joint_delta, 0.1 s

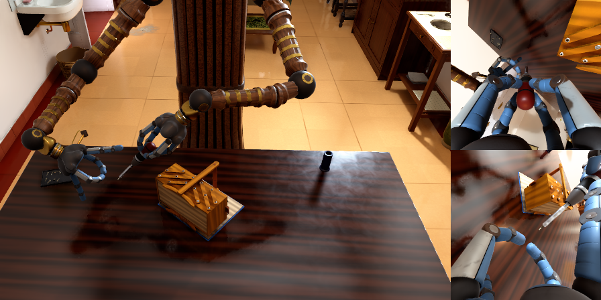R joints 67 47 -69 66 96 -92 -17, 675 -397 922, 5 80 -60, 98 7 18, 10, tips 0 -15 163, 144 0 159, 0 15 163, -145 0 159. L joints 25 60 -87 100 64 -50 -10, 662 -218 1044, 17 -71 -68, -10 68 -73, 28, tips 0 23 178, 23 -1 177, 0 -25 178, -25 0 178. Torso joints 455. Base. Camera 1720 48 1982, -75 2 -66, 1 100 2

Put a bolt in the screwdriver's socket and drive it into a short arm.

R552508463543450501507501t500500500i502500498m500500500r497500498 L513528511503535454511485t496475485i465500476m498543468r541496471 B500500500
